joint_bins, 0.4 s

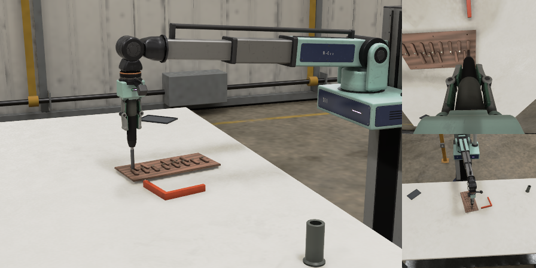R joints -5 94 194 194 0 -93 85, 895 76 166, 2 -1 -100, 98 18 1, 29. Torso joints 600. Base. Camera 1272 1816 601, -31 -91 -26, -95 33 -1

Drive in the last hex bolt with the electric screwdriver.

128 128 128 128 128 128 128 0 128 128 128 128
